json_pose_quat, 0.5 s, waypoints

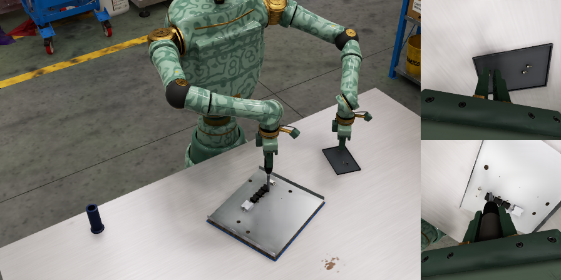R 534 -103 167, 0 1 -100, 86 -52 -1, 29. L 504 265 35, 1 0 -100, 76 -66 0, 9. Base. Camera 1606 -897 1380, -68 36 -64, 51 86 -5
{"right": {"position": [0.534, -0.103, 0.167], "rotation": [0.006, -0.870, -0.492, -0.003], "gripper": 0.029}, "left": {"position": [0.504, 0.265, 0.035], "rotation": [0.000, -0.910, -0.415, -0.003], "gripper": 0.009}, "base": [0.000, 0.000, 0.000]}

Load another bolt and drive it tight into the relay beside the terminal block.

{"right": {"position": [0.534, -0.103, 0.164], "rotation": [0.007, -0.870, -0.493, -0.004], "gripper": 0.000}, "left": {"position": [0.504, 0.265, 0.020], "rotation": [-0.002, -0.901, -0.433, 0.000], "gripper": 0.010}}
